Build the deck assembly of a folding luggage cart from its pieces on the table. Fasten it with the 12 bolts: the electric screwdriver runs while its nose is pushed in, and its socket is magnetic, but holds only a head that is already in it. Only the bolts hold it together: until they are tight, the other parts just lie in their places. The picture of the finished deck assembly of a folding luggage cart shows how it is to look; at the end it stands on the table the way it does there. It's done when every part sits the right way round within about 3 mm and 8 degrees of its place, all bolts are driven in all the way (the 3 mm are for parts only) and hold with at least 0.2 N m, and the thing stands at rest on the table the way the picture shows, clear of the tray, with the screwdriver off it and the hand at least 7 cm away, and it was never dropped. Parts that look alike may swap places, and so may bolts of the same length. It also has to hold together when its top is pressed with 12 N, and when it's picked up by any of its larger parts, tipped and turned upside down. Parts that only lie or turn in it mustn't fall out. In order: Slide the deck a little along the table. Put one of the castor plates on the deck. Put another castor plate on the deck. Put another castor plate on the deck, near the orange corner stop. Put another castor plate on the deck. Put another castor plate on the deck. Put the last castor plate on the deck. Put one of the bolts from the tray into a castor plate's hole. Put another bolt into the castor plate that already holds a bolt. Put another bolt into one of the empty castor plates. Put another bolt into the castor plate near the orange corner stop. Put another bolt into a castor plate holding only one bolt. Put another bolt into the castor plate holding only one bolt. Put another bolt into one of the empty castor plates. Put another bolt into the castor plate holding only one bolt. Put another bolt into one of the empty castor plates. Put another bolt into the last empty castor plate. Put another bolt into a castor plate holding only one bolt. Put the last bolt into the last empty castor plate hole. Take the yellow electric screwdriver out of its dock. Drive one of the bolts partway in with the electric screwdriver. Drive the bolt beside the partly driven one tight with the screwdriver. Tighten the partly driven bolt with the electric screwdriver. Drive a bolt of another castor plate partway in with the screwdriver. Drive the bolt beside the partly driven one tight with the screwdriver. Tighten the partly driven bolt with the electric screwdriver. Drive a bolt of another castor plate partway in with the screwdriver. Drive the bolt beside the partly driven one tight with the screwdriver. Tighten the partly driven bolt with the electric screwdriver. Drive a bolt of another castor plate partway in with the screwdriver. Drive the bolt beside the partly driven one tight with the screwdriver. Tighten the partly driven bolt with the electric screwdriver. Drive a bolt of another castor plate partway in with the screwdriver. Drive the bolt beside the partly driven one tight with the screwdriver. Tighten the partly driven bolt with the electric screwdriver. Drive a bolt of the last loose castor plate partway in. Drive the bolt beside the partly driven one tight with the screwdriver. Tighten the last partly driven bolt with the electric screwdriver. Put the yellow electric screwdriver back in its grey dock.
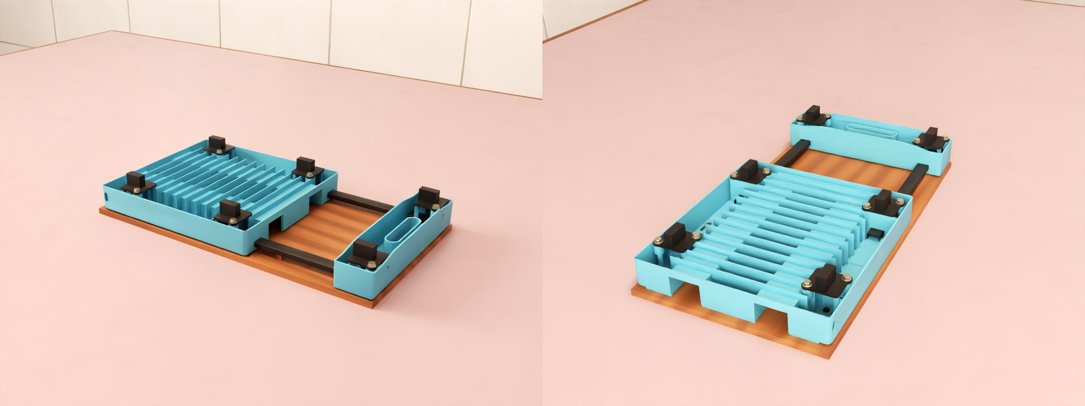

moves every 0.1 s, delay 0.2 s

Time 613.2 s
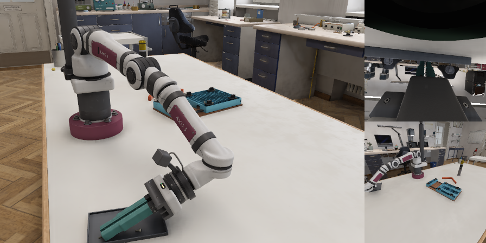C521 R462598369415539466537500407005

hold
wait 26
R500500500
R500495500
R500491502501500498500
R503490506503501492500
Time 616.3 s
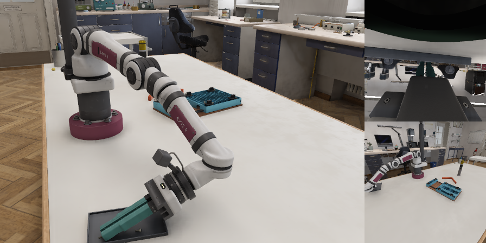C521 R462598369415539466537500407005

R507491516505504487500
R512493532505508487500
R517495546504510490500
R519496554503512492500
R520496556503513492500
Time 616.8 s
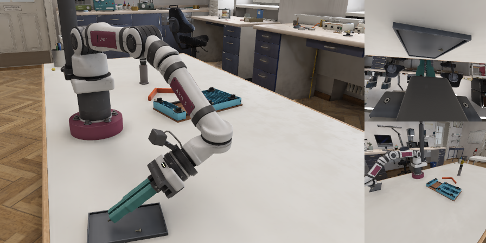C521 R466594378420554473532499405005

R521496555503513491500
R521496555503513491500
R521496555502513492500
R521496555502513492500
R521496555502513491500
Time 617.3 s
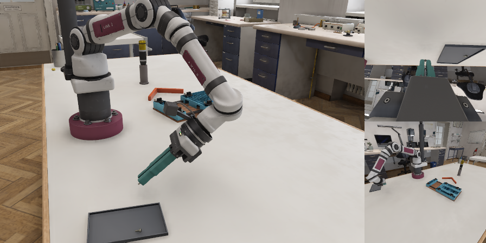C521 R477592407426566490511498401005

R521496555501513491500
R522496554501513491500
R522496553501513491500
R523496554500513491500
R523497554500512491500
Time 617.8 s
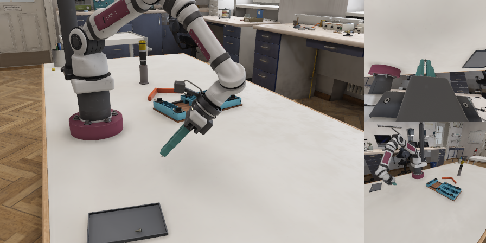C521 R488589435437577505490498401005

R523498553499512491500
R522498553499512491500
R523498554499512490500
R523498553499512490500
R523498552498512490500
